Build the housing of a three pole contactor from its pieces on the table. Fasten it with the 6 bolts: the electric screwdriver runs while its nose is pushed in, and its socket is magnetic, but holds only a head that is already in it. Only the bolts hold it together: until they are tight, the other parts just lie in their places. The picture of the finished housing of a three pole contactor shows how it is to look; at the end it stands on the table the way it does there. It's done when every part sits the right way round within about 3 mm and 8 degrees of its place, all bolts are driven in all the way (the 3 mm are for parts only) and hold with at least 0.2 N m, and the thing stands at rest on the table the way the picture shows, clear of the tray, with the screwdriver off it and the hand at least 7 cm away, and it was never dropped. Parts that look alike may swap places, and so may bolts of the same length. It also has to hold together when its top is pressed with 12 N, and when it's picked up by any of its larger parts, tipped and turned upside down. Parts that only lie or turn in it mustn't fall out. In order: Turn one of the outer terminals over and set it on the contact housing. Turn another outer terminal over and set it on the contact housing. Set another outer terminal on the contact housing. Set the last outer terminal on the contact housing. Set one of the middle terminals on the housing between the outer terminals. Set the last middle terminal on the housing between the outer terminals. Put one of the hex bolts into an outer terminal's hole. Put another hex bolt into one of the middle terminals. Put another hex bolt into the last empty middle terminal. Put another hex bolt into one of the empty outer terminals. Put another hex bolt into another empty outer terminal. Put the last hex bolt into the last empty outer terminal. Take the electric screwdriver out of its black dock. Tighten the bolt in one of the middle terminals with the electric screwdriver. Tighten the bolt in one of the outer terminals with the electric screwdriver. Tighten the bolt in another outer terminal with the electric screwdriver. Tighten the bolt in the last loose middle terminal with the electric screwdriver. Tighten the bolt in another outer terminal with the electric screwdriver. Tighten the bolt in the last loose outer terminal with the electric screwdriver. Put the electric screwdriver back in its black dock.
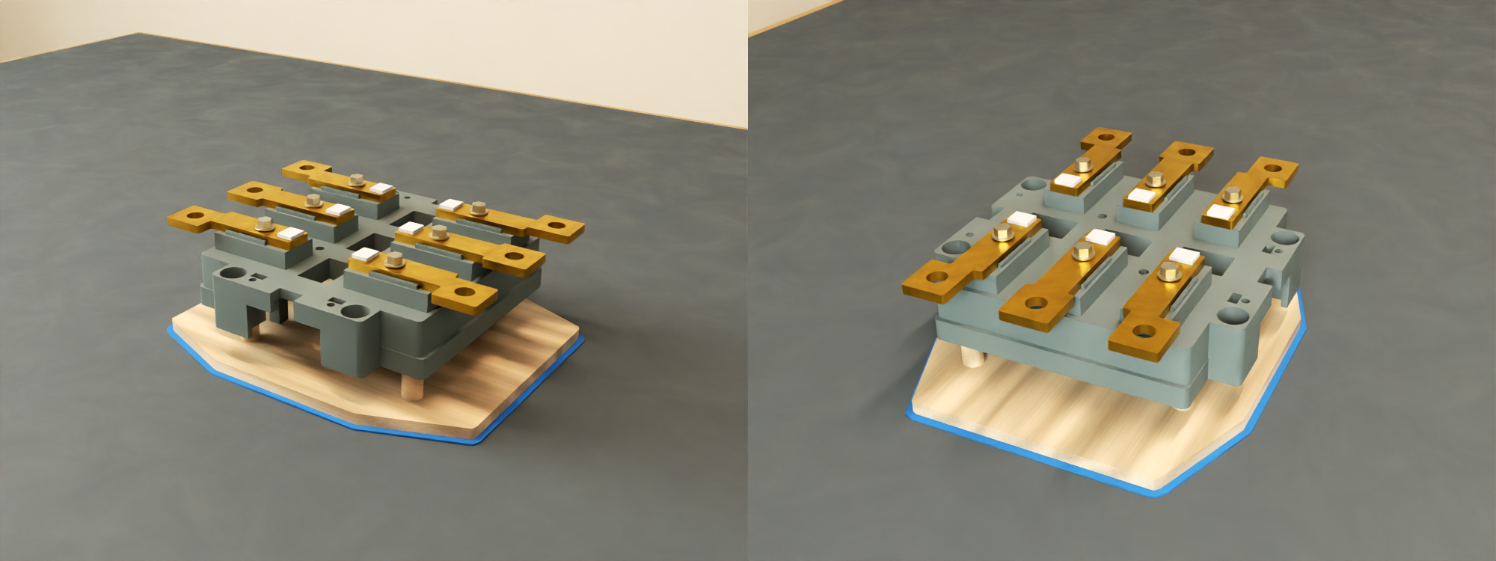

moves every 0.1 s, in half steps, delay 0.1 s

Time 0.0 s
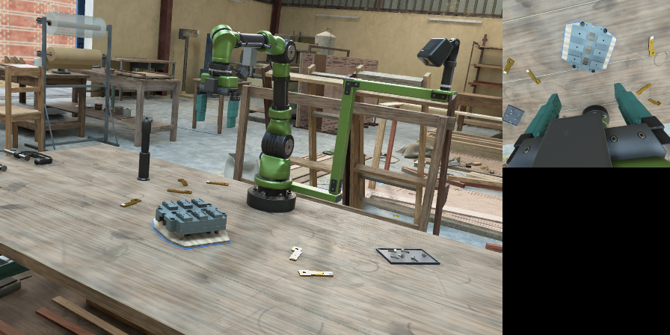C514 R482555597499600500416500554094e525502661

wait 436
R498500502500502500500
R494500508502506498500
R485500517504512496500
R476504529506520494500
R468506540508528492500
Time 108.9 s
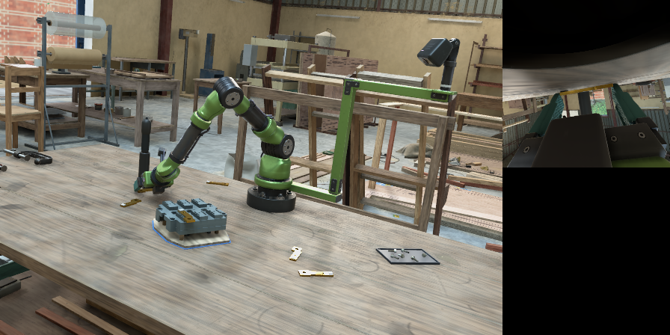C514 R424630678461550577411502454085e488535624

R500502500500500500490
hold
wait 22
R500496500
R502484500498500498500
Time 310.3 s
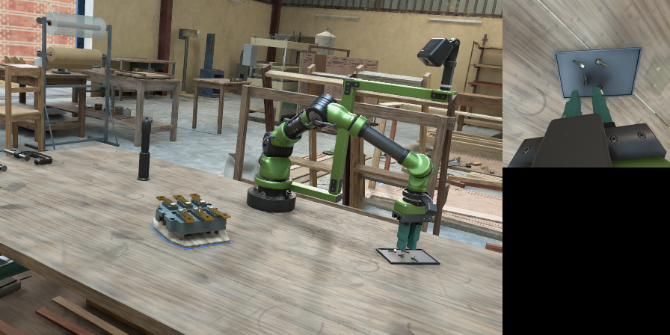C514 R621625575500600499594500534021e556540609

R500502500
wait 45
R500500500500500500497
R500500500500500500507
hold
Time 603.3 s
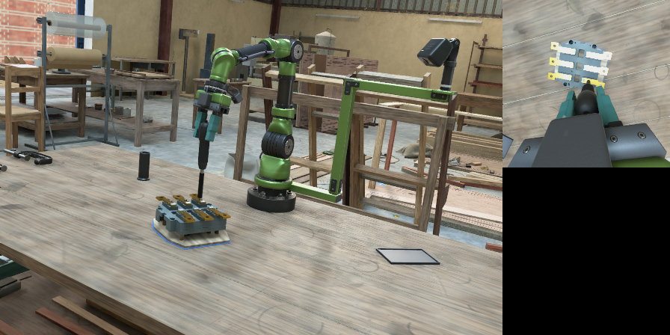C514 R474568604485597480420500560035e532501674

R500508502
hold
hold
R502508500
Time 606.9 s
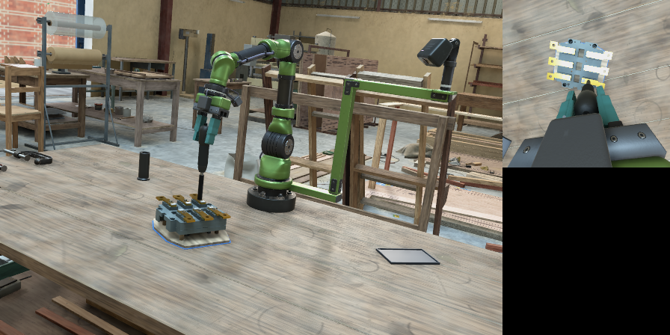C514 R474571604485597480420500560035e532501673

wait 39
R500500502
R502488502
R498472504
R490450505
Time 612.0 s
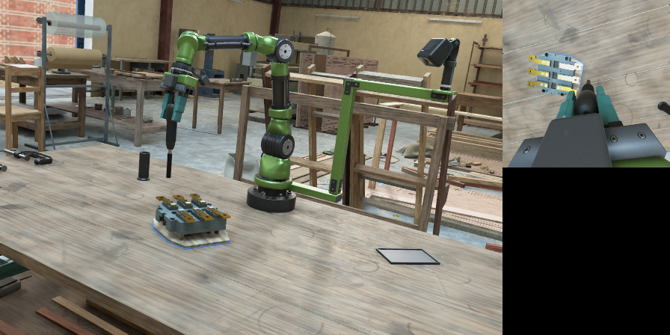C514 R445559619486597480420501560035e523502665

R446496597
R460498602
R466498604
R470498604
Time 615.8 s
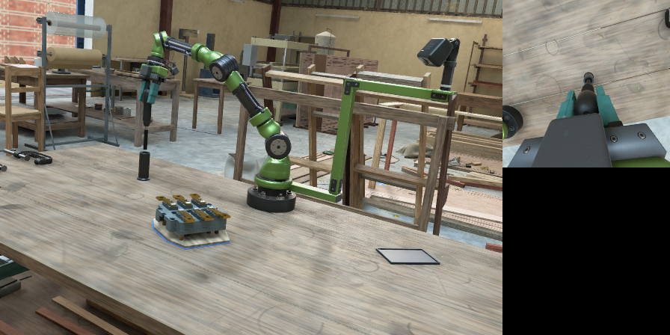C514 R411562711485597480420500560035e481520676

R500554500e495504480
R502564500
R502566500
R500562500
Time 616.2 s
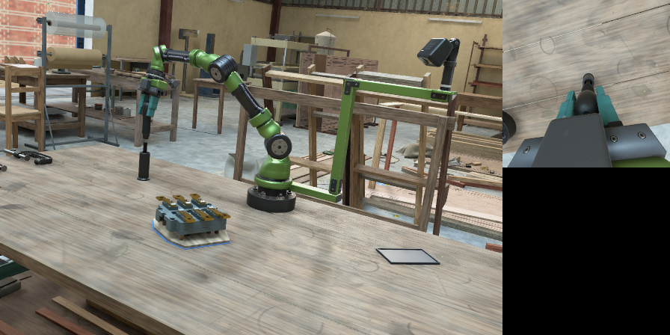C514 R411574711485597480420500560035e480521673

R500550500
R500532500
R500520500
R500516500
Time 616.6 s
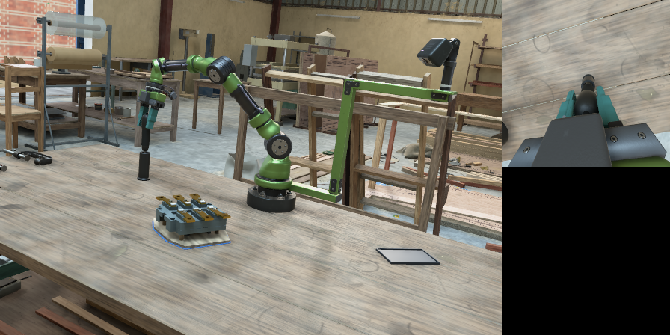C514 R411585711485597480420500560035e478523671

R498516500
R498516500
R500510500
R500504500
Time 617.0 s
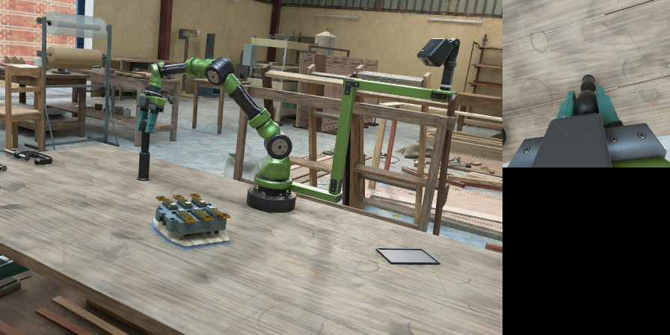C514 R411588710486597480420501560035e477523671

hold
hold
hold
R500504500500500500521
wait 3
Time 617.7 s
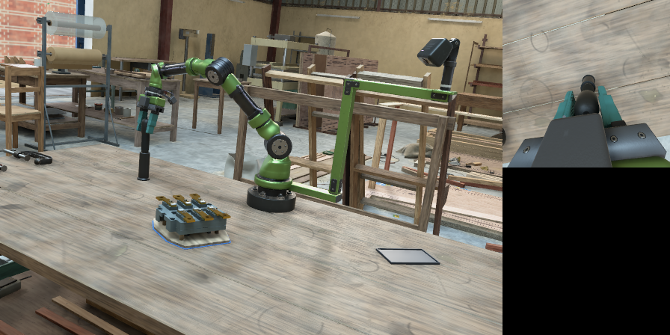C514 R411588711486597480420501560048e477523671

hold
hold
R500498500
R500490502
R500478502500500500507
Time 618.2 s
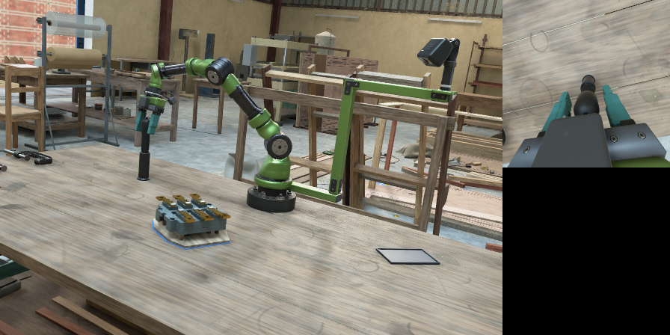C514 R411588710486597480420501560056e477523671

R500458500e506494500
R500442500500500500512
R500434498
R500436498500500500510
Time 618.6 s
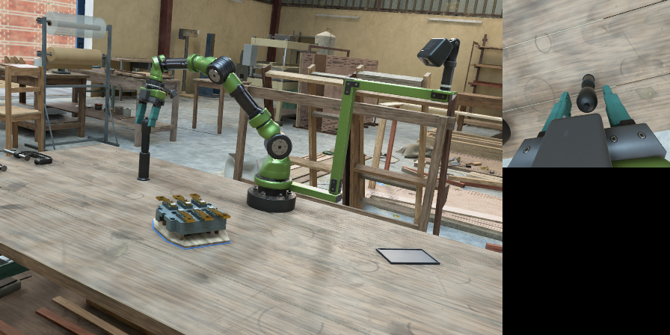C514 R411578711486597480420500560067e479522672

R500452498
R500470498
R500486500
hold
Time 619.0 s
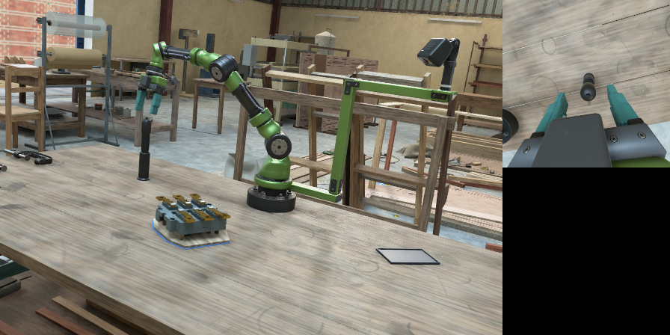C514 R411569710486597480420500560070e480521674

R500500500
hold
hold
hold
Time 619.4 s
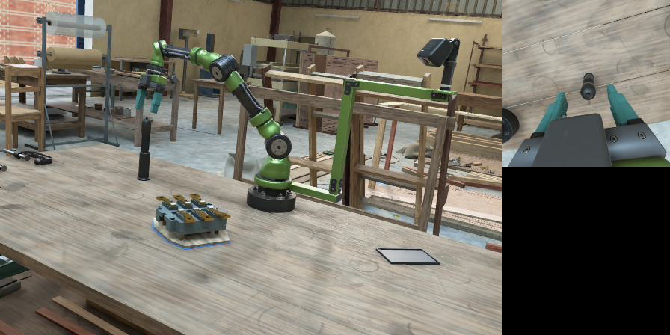C514 R411568710486597480420500560070e480521674

hold
hold
hold
hold
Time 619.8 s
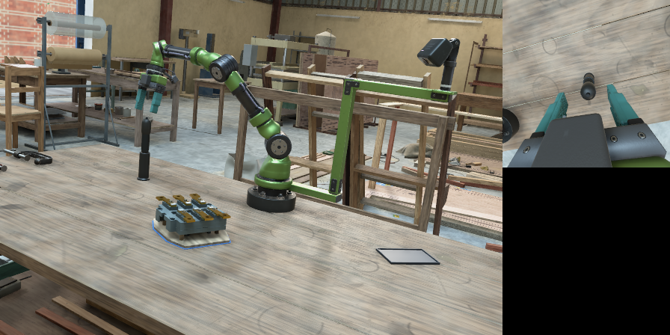C514 R411568710486597480420500560070e480521674

done
